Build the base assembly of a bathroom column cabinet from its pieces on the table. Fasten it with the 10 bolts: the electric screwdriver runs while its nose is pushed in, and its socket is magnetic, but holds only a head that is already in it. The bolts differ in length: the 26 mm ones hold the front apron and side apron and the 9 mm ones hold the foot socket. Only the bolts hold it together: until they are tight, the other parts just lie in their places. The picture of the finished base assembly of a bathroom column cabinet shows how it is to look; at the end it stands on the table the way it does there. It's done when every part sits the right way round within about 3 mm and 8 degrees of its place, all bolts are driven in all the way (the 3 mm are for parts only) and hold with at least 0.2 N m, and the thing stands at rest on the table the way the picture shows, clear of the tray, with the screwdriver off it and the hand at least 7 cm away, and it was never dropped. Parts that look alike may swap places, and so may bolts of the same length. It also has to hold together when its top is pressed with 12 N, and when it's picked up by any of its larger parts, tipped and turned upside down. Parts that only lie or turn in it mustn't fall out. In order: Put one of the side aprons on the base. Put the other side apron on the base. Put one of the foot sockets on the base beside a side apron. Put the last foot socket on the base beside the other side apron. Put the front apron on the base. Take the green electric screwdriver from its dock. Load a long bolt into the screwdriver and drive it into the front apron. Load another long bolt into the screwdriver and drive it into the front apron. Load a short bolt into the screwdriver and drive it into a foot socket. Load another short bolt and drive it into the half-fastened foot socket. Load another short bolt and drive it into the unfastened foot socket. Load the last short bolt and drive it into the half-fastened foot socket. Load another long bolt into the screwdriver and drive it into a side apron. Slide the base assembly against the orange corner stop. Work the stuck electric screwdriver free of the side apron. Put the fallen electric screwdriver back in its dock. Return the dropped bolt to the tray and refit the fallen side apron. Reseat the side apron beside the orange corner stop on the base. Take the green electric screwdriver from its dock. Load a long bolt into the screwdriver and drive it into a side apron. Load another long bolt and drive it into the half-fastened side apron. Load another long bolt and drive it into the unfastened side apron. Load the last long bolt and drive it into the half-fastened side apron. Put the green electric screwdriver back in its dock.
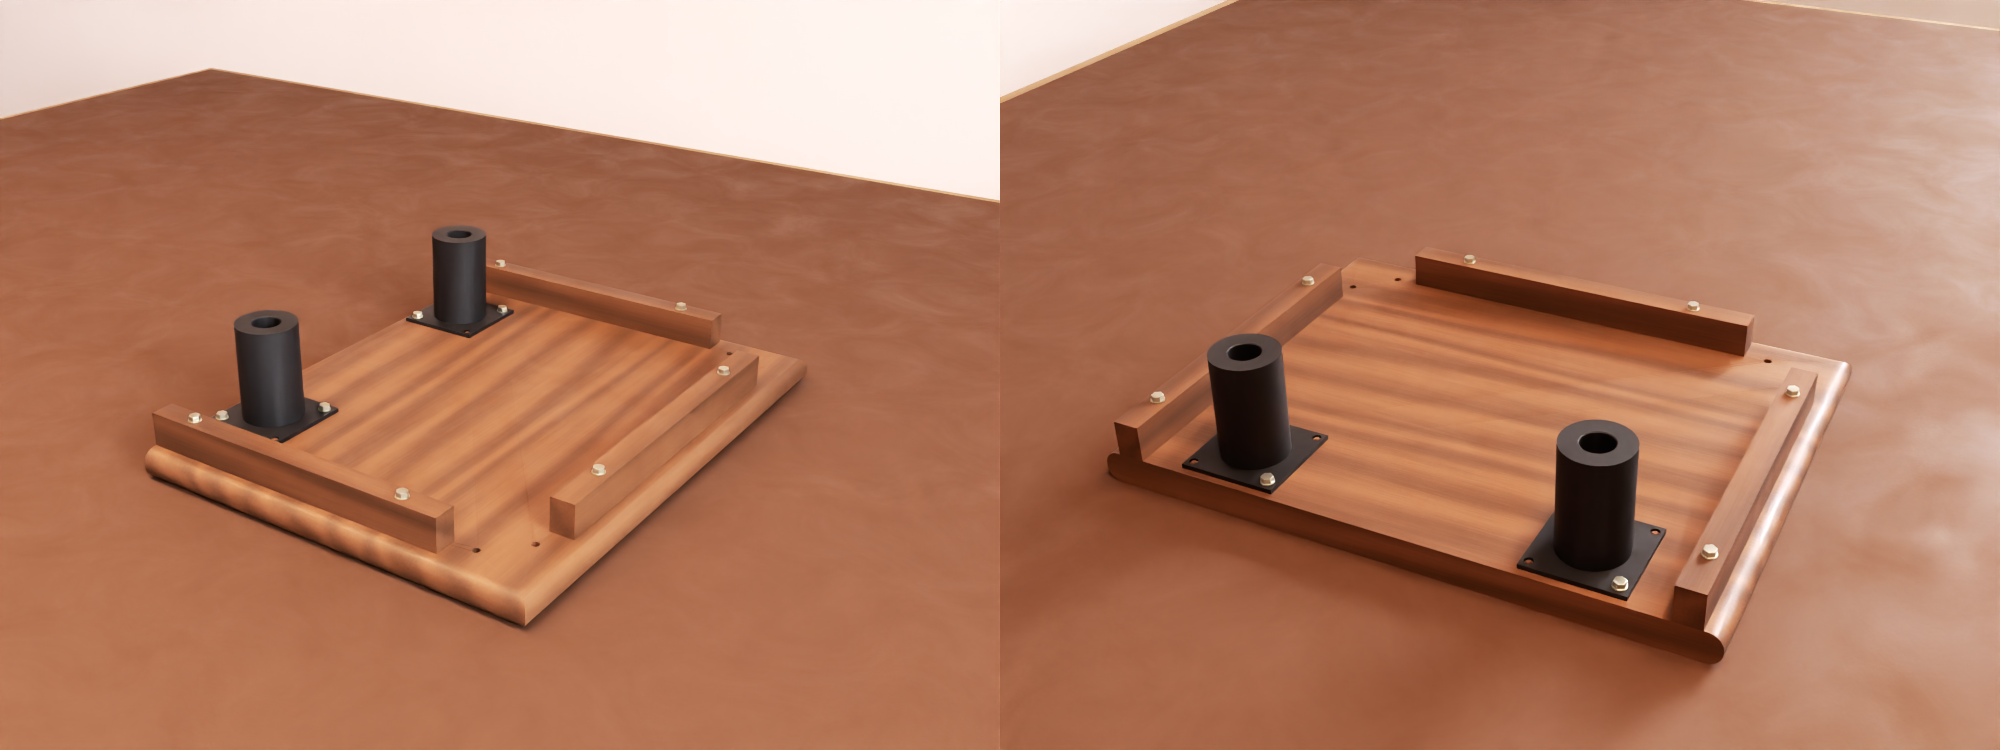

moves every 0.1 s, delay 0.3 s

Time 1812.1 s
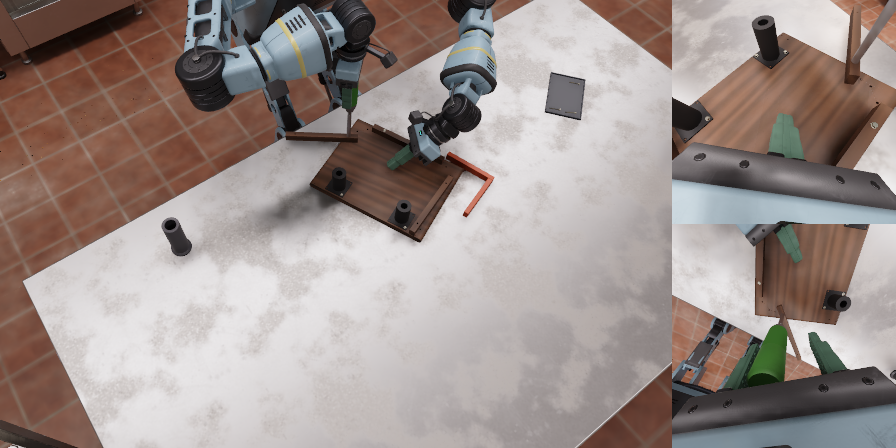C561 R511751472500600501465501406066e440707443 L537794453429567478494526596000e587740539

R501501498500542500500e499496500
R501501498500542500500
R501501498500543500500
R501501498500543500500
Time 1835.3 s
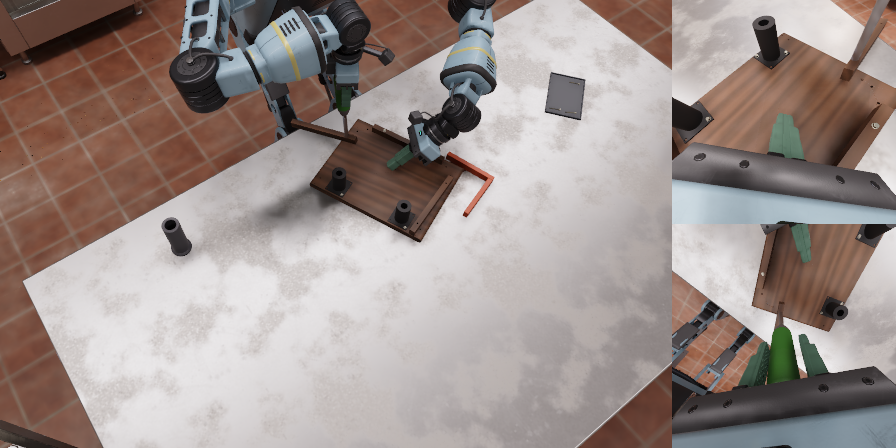C561 R509751471500600501502501400041e437710443 L536794453429567477494527596000e586740539

hold
hold
hold
hold
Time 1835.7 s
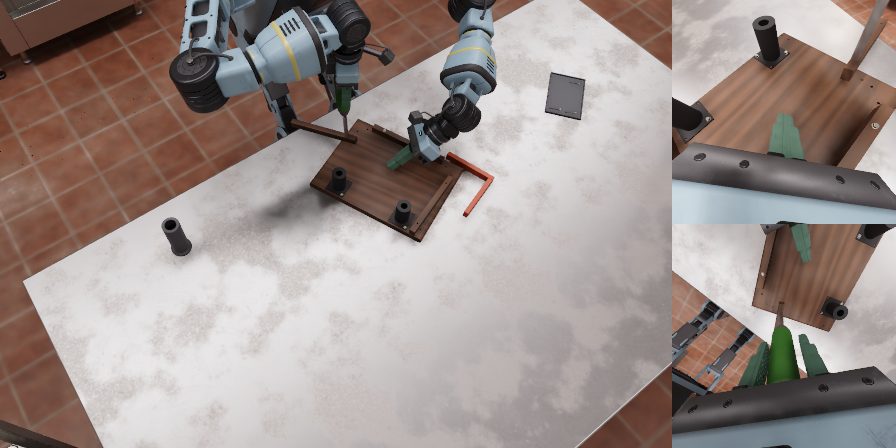C561 R509751471500600501502501400040e437710443 L536794453429567477494527596000e586740539

hold
hold
hold
hold
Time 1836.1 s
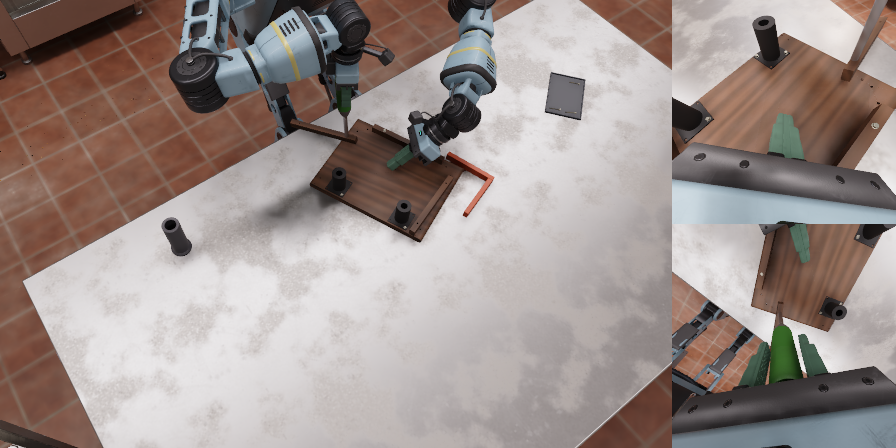C561 R509751471500600501502501400040e437710443 L536794453429567478494526596000e587740539

hold
hold
hold
hold
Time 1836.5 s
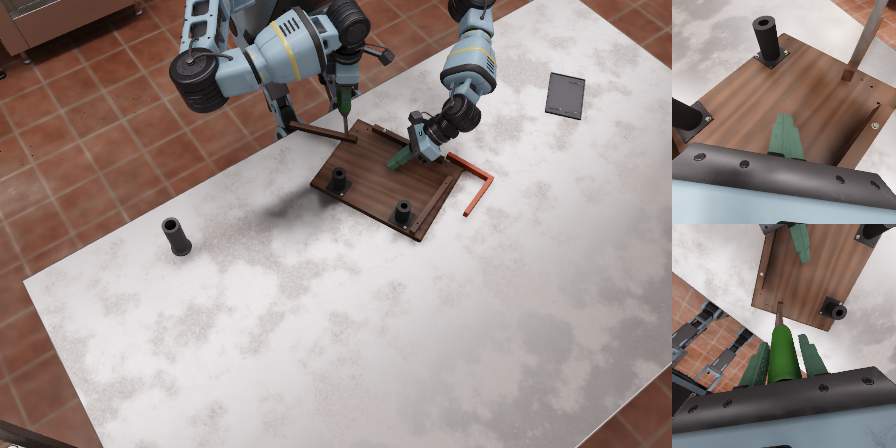C561 R509751471500600501502501400040e437710443 L536794453429567478494526596000e587740539

hold
hold
hold
hold
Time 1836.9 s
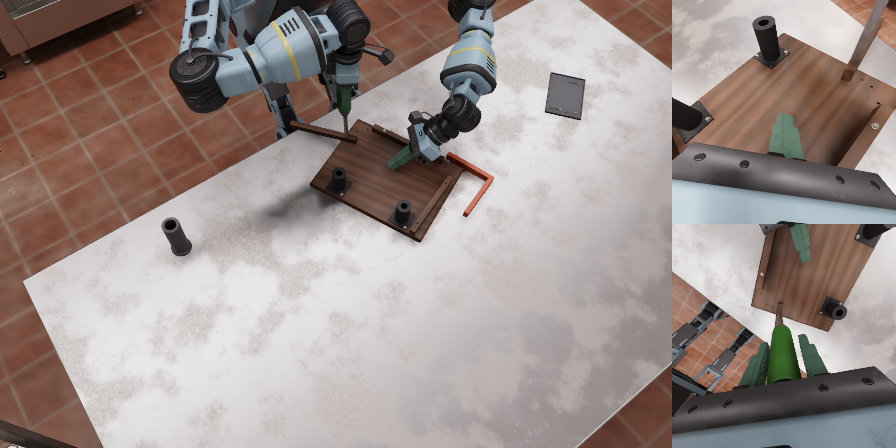C561 R509751471500600501502501400040e437710443 L536794453429567478494526596000e587740539

hold
hold
hold
hold
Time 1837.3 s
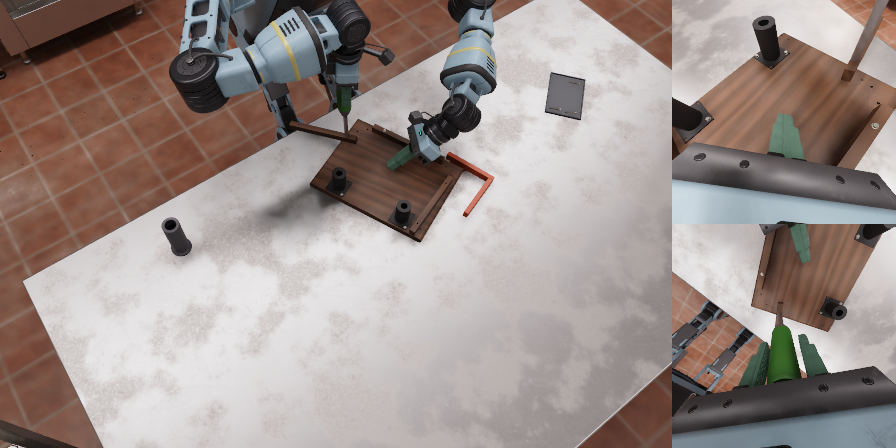C561 R509751471500600501502501400040e437710443 L536794453429567478494526596000e587740539

hold
hold
hold
hold
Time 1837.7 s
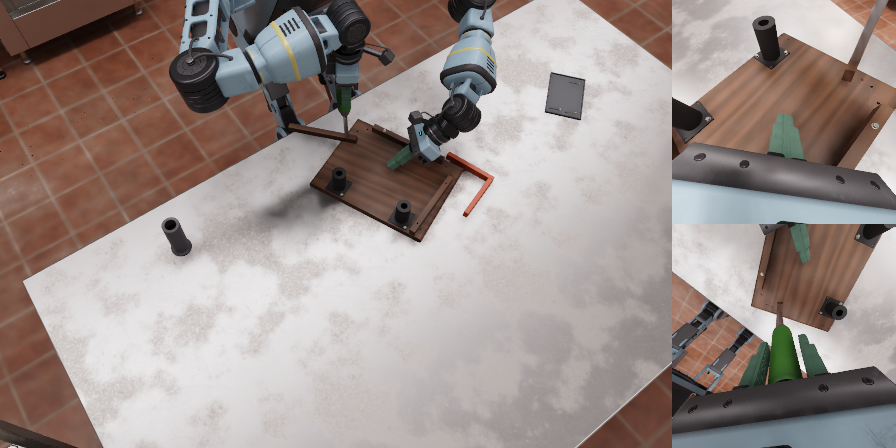C561 R509751471500600501502501400040e437710443 L536794453429567478494526596000e587740539

hold
R500501498500500501526
hold
R501501499
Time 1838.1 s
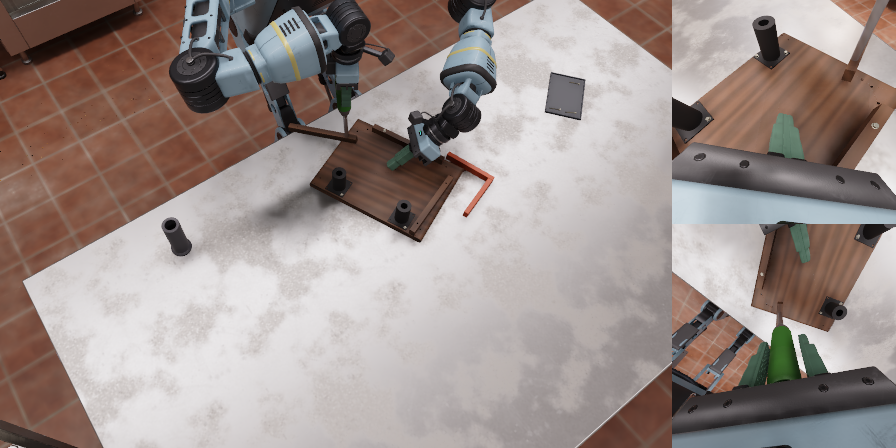C561 R509751471500600501502501400040e437710443 L536794453429567478494526596000e587740539

hold
R500501499500508500500
R498501500500524500500
R497501500500537500500e496496500
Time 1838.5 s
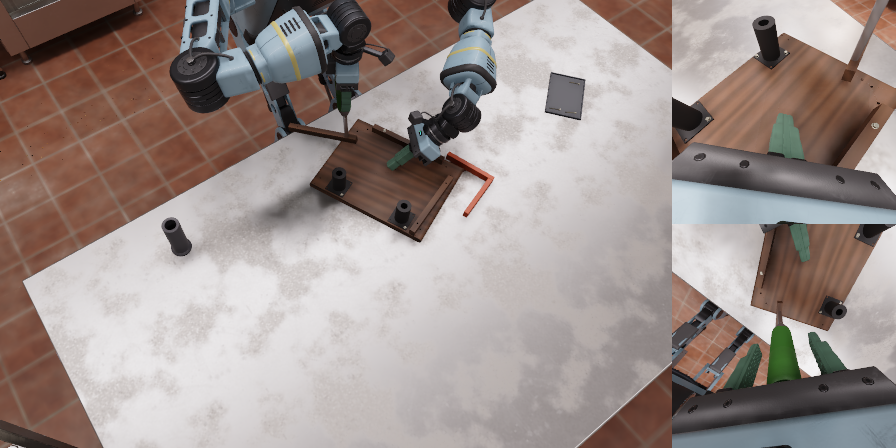C561 R508751471499600501502501400066e438709443 L536794453429567478494526596000e587740539

R497501500500541500500
R498501500500542500500
R499500499500542500500
R500500498501542500500e498496500
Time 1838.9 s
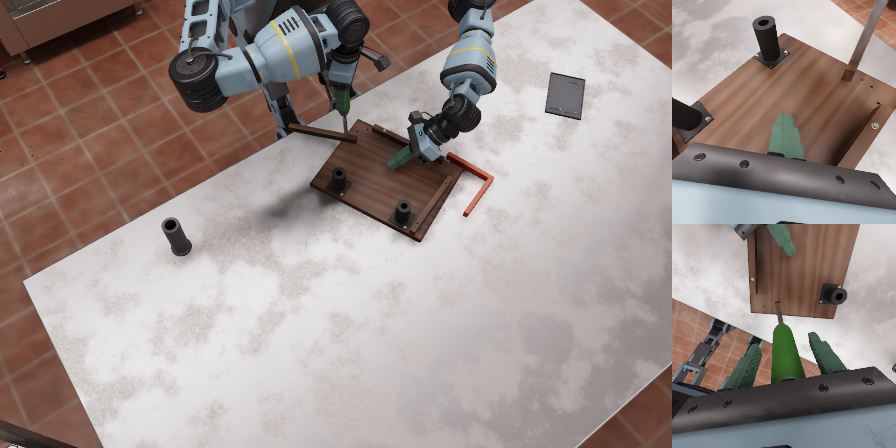C561 R507751471499600501462500408066e436708443 L536794453429567478494526596000e587740539

R500501498501542500500
R500501499500542500500
R501500499500541500500
R501500499500541500500
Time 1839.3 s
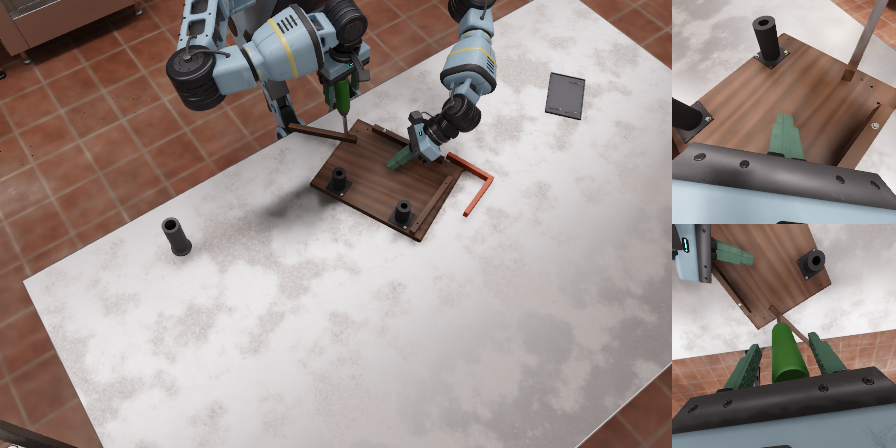C561 R507751471499600501414500449066e436707443 L536794453429567477494526596000e587740539

R501501499500542500500e499495501
R501502499500542500500 Le494503499
R501502499500541500500e499496500
R500502499501541500500
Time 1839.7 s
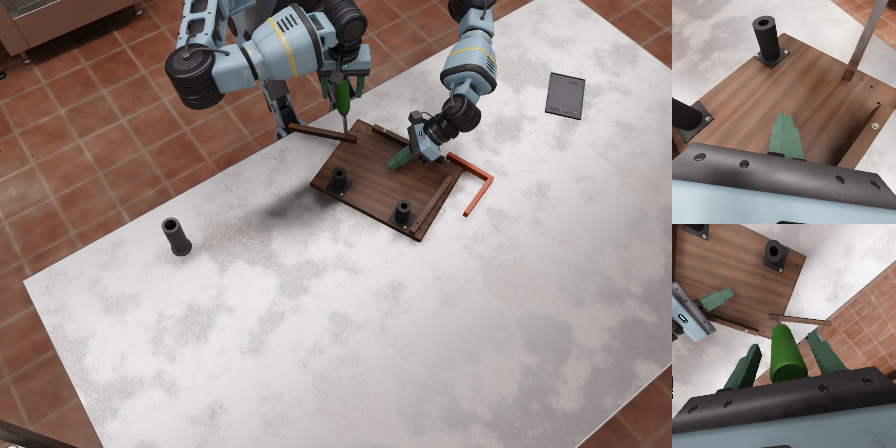C561 R506751472499600500401499511066e436706443 L536794453429567477494526596000e586739539

R501499498500542499500
R500502498500542500500
R500501498500542500500e499495500
R501501498500542500500
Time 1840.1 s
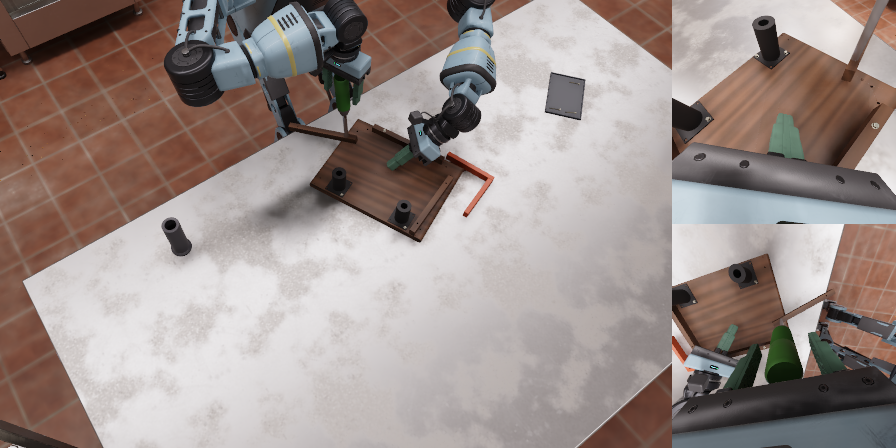C561 R506751472499600501427499568066e435705443 L536794453429567478495526596000e586739539

R500501498500541500500
R501500498500533500500
R501501498501517500500
hold
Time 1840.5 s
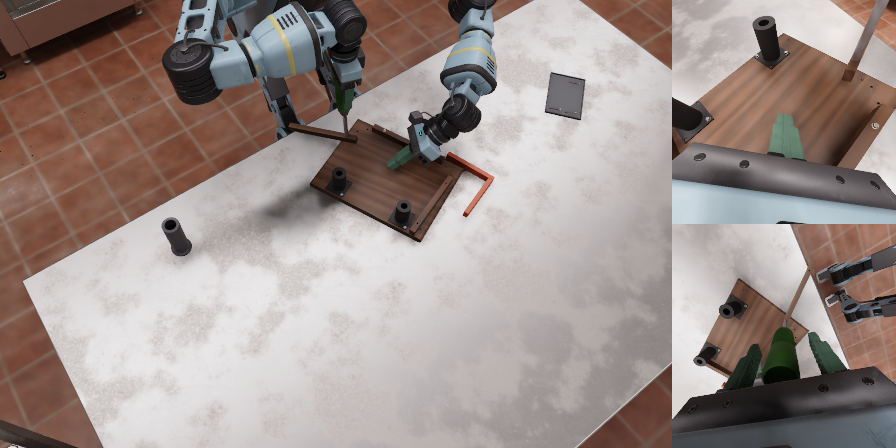C561 R506751472499600500483500599066e435704443 L536794453429567477494526596000e587740539

hold
hold
hold
hold
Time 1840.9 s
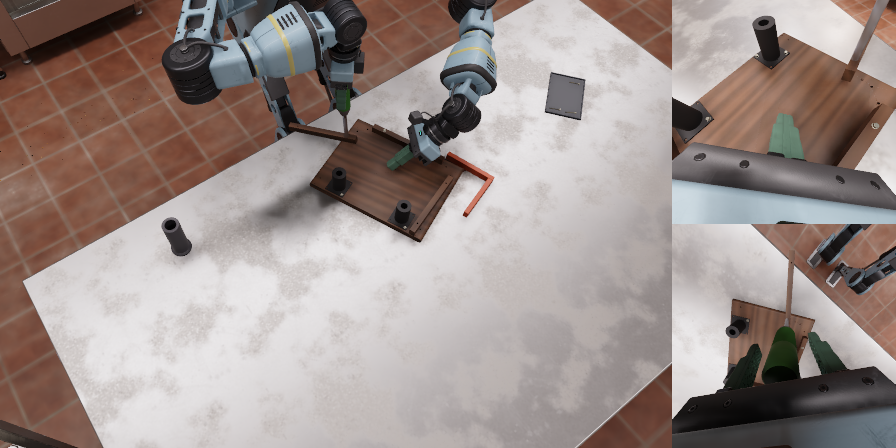C561 R506751472499600501506499600066e435704443 L536794453429567477494526596000e587740539

hold
hold
hold
hold
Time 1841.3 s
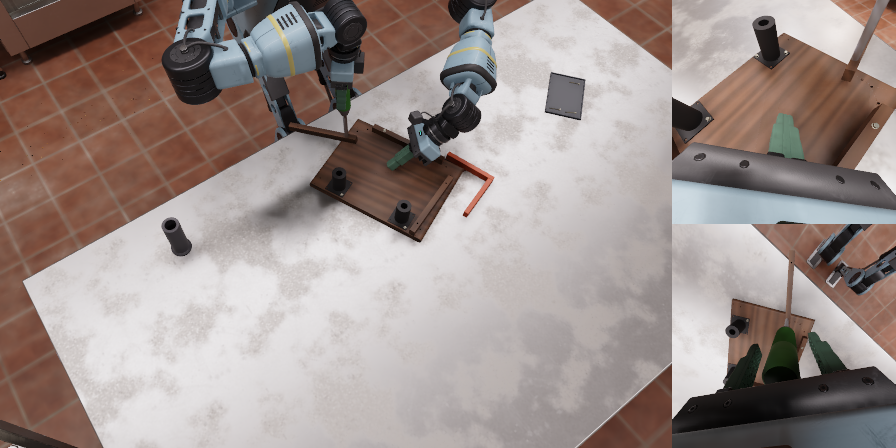C561 R506751472499600501506499600066e435704443 L536794453429567477494526596000e587740539

hold
hold
hold
hold
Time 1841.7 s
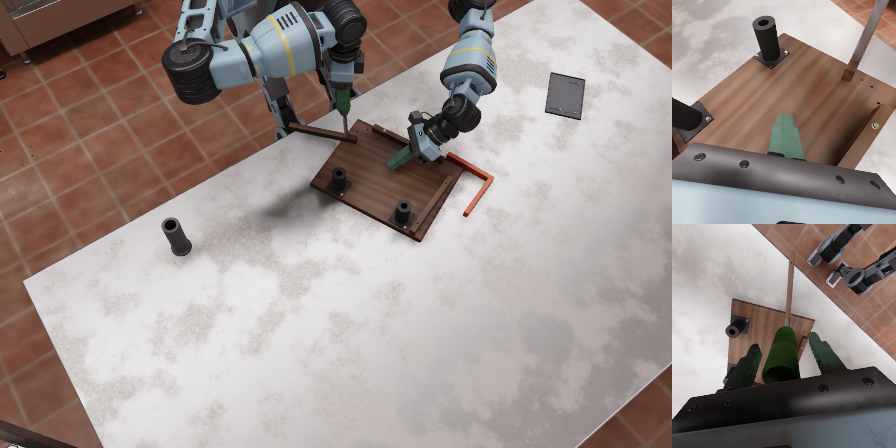C561 R506751472499600501505499600066e435704443 L536794453429567477494526596000e587740539

hold
hold
hold
hold
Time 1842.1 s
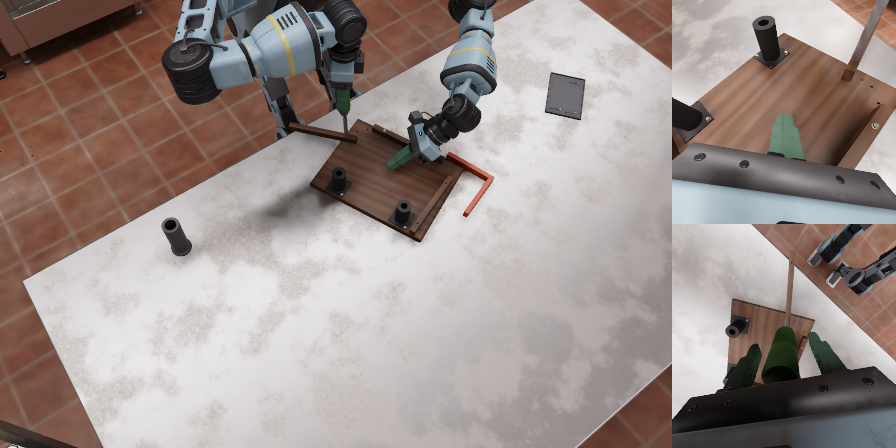C561 R506751472499600501505499600066e435704443 L536794453429567477494526596000e587740539

hold
hold
hold
hold
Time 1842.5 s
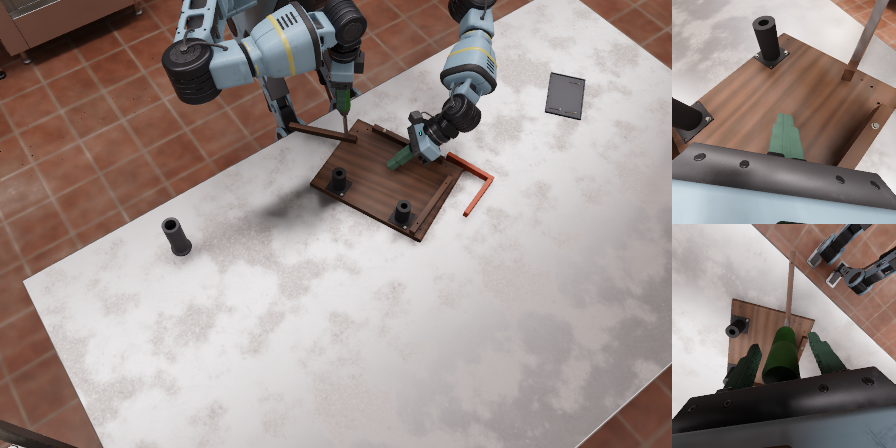C561 R506751472499600501505499600066e435704443 L536794453429567477494526596000e587740539

hold
hold
hold
hold
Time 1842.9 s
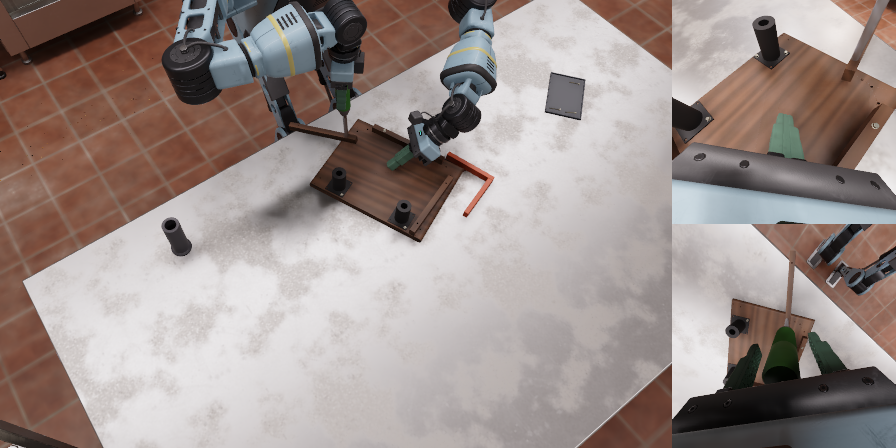C561 R506751472499600501505499600066e435704443 L536794453429567477494526596000e587740539

hold
hold
hold
hold
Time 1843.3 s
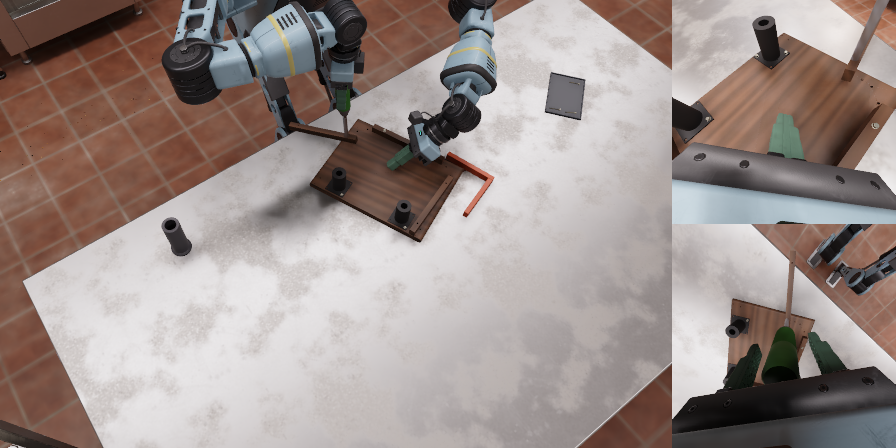C561 R506751472499600501505499600066e435704443 L536794453429567477494526596000e587740539

hold
hold
hold
hold
